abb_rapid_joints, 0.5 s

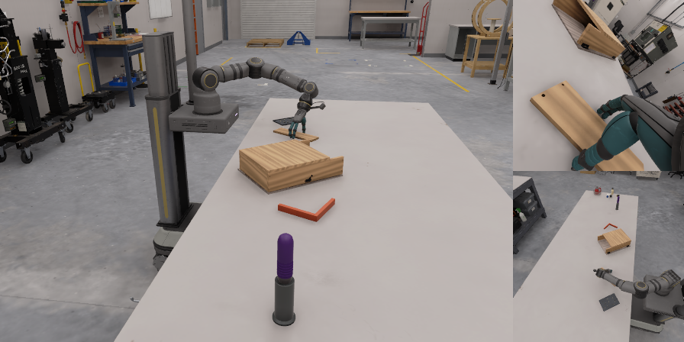R joints -42 80 -69 72 36 80 104, 513 -49 12, 0 0 -100, -52 -85 0, 76, tips 13 -5 105, 18 84 105, 4 84 105. Torso joints 486. Base. Camera 651 -1865 607, -17 90 -40, 98 18 -1
MoveAbsJ [-42.3,80.3,-68.8,72.4,36.0,79.9,104.4], vmax, fine, tool0;
g_MoveTo 76.0;
Set_thumb [12.8,-4.9,104.6];
Set_index [17.7,83.8,105.4];
Set_middle [3.5,83.6,105.0];
Set_torso [486.2];
Set_base [0.0,0.0,0.0];

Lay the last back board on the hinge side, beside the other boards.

MoveAbsJ [-42.6,79.8,-68.7,73.2,36.2,79.5,104.2], vmax, fine, tool0;
g_MoveTo 54.0;
Set_thumb [12.8,6.6,104.7];
Set_index [17.7,71.6,105.5];
Set_middle [3.3,71.6,105.2];
